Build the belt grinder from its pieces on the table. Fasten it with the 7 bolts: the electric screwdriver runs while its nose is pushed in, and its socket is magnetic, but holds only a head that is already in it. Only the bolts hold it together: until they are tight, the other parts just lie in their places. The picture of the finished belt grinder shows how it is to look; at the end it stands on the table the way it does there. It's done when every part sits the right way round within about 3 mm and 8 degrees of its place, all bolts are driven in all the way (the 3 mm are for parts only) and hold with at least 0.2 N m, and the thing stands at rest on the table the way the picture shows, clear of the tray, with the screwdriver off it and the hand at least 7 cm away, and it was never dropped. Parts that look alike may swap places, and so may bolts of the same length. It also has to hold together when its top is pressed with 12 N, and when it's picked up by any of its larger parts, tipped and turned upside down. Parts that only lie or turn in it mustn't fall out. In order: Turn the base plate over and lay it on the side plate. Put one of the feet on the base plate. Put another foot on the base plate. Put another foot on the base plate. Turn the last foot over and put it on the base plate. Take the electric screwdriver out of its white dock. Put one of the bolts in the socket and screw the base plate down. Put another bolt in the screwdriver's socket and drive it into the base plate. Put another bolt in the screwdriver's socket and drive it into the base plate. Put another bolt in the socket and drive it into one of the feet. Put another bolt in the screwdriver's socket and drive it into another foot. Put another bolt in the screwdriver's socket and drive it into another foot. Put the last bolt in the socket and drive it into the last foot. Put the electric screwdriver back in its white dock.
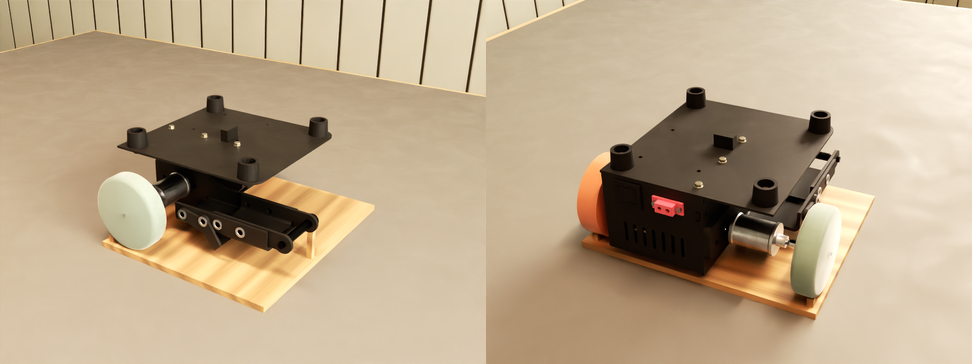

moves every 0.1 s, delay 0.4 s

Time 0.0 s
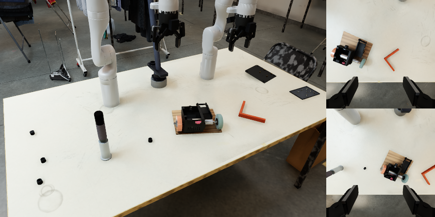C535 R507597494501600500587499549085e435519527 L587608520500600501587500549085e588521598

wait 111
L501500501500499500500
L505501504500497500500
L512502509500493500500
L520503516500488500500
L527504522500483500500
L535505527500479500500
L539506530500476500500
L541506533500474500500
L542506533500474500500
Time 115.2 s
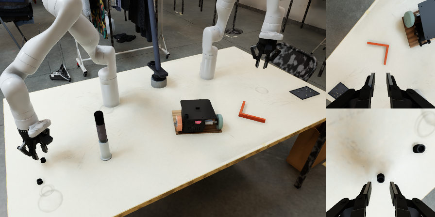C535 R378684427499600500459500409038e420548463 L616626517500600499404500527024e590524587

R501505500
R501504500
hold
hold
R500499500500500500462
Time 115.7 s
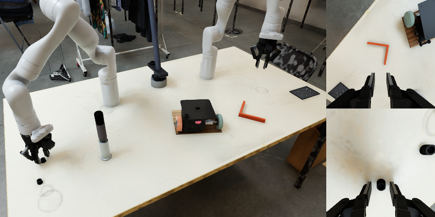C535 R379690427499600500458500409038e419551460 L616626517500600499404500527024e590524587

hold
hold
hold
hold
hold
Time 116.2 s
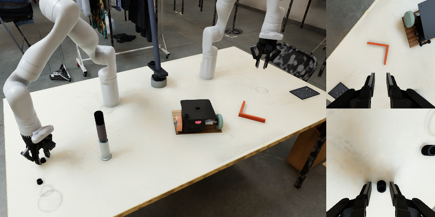C535 R379690428499600500458500409038e419551460 L616626517500600499404500527024e590524587

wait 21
R500500500
R500497500
R501492500
R503485501499499500500
R507479504500498500500
R514471508500496500500
R520466510500494500500e521476525
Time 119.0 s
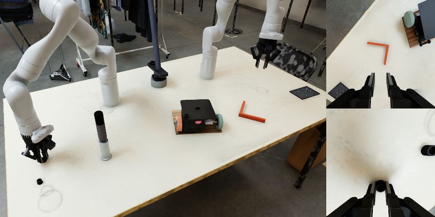C535 R379690428499600500458500409018e419551460 L616626517500600499404500527024e590524587

R525463513500493501500
R529462516501492500500
R530460517501492500500
R530460518501492500500
R532462517501492500500
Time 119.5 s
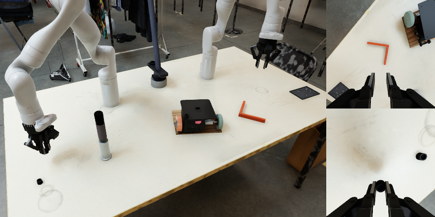C535 R384677430499600499464499407018e424542469 L616626517500600499404500527024e590524587

R533464517501491500500
R535471518501491500500
R537478520501492500500
R540488523501492500500
R542493523500491500500
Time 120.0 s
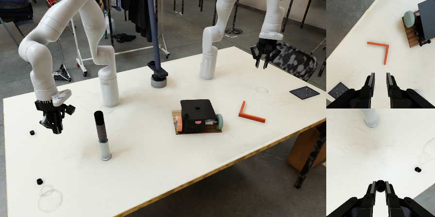C535 R400657439499600499477499403018e434528490 L616626517500600499404500527024e590524587

R543497524500491500500
R544498525500492500500
R544500527501492500500
R545500527501491500500
R545499526500491500500
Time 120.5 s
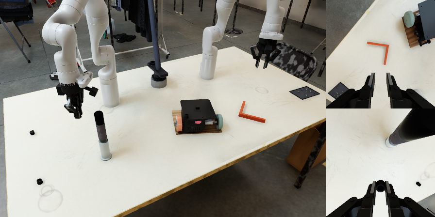C535 R420647449499600499493499400018e437521511 L616626517500600499404500527024e590524587

R545499525500492499500
R545499523500492499500
R546500523501491499500
R546500523500491500500
R545501524500492500500
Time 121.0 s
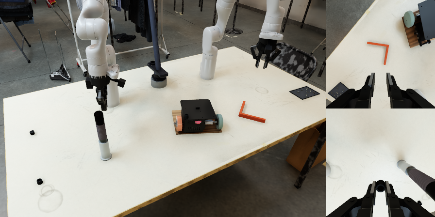C535 R443647462499600499508499400018e436519524 L616626517500600499404500527024e590524587

R545501525500492499500
R545501525501491499500
R545500526501491499500
R544500527500492500500
R544501527500492500500
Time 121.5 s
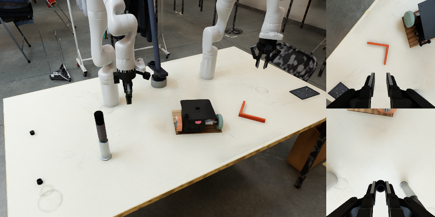C535 R467647474499600499523499403018e436519528 L616626517500600499404500527024e590524587

R543503526500491499500e521503498
R544506525500491499500
R545508525500492499500
R545510526501492500500
R544511525501492499500
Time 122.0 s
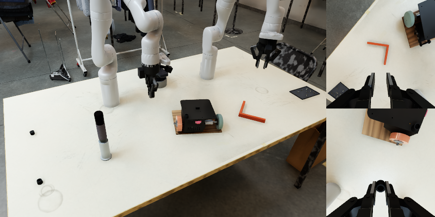C535 R493647489499600499539500408018e445520525 L616626517500600499404500527024e590524587

R539513523500492499500
R534513519500493499500
R524515514500495500500
R516514508500497500500
R507512504
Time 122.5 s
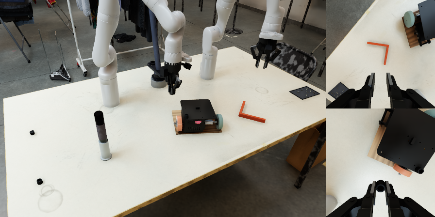C535 R514651501499600500551500414018e458523523 L616626517500600499404500527024e590524587

R503508502
hold
hold
hold
hold
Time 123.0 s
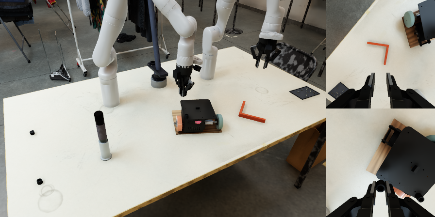C535 R526658507500600499558500418018e469527522 L616626517500600499404500527024e590524587

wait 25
R500501500
R500504499
R500508499
R501512499
R501513500
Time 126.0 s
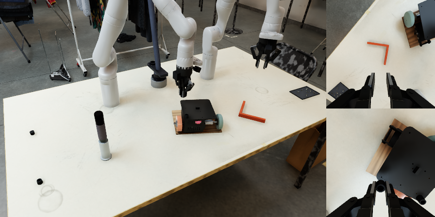C535 R526659507500600499558500418018e470527522 L616626517500600499404500527024e590524587

R500512500
R500509500
R500506500
R500504500
hold
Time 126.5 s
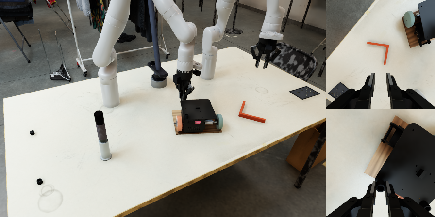C535 R526664507500600499558500418018e473529521 L616626517500600499404500527024e590524587

R500501500500500500515
R500500500500500500514
hold
hold
hold
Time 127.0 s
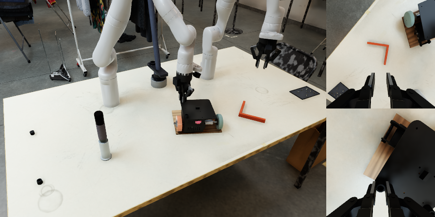C535 R526667507500600499558500418018e475530520 L616626517500600499404500527024e590524587

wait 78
R500499500
R500496499
R500491499
R498485498
R495479496
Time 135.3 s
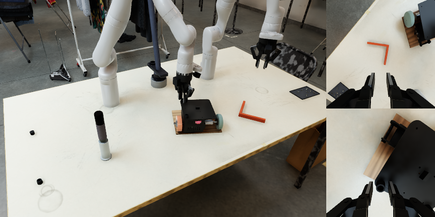C535 R526667507500600499558500418032e475530520 L616626517500600499404500527024e590524587

R489472491500501500500
R484467487500502500500
R479462483500503500500
R476459481500504500500
R474458480500504500500
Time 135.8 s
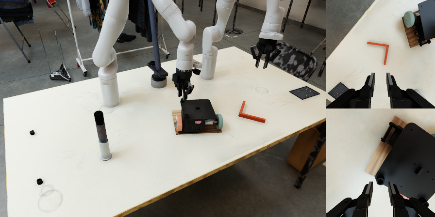C535 R525661506500600499558499418032e470527521 L616626517500600499404500527024e590524587

R473459480500503501500
R472459478500504501500
R472460477501504501500
R471463477501504501500
R469468475500503501500
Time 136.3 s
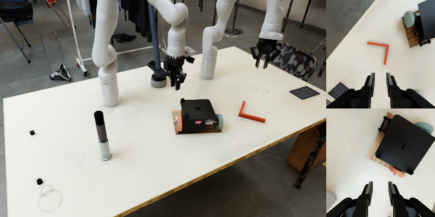C535 R514641498501600499554499416032e451521524 L616626517500600499404500527024e590524587

R466475472500503501500
R463483470500504501500
R460492469500504501500
R458499468500504501500
R457502467501504501500
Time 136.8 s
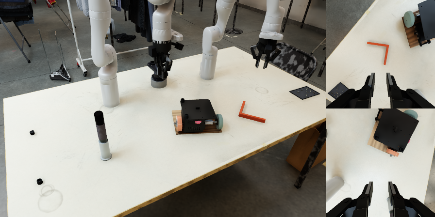C535 R499621486501600499548499412032e437519529 L616626517500600499404500527024e590524587

R458501467500504500500
R459502467500503500500
R459502468500503500500
R457501467500504501500
R456501467499504501500
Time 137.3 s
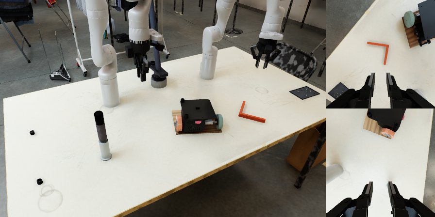C535 R478617470500600500542500409032e432518531 L616626517500600499404500527024e590524587

R456501467499504501500
R456501467500503500500e512503480
R457500468500503500500
R457500467500504500500
R457499466499504501500
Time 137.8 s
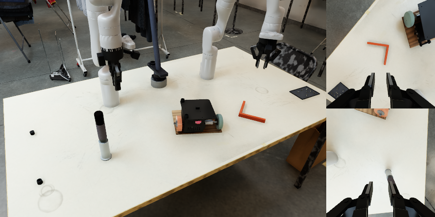C535 R453618452500600499536499407032e435519525 L616626517500600499404500527024e590524587

R456501466500504501500
R457501466500503500500
R458506467500503500506
R462512471499504500500
R467521475499504500500
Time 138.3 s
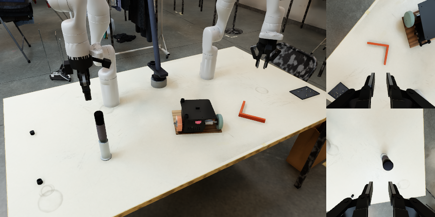C535 R430617435500600499530499405032e440522509 L616626517500600499404500527024e590524587

R472530478499504500500e498514467
R476538479500503500500
R479544481500503501500
R480545482499504501500
R482547483499504500500
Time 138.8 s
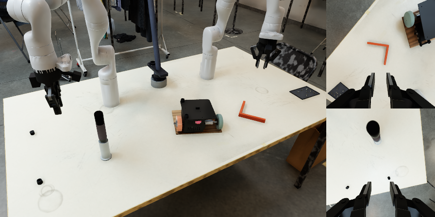C535 R411622421500600500525500403038e438527493 L616626517500600499404500527024e590524587

R480548484499503500500
R480548484499503500500
R480548484499504500500e490526468
R479547484499504500500
R480545485499503500500
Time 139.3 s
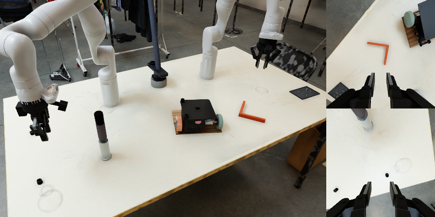C535 R399647410499600500518500402038e434539472 L616626517500600499404500527024e590524587

R483539486499503500500
R488531489
R491521493499502500500
R495513496
hold
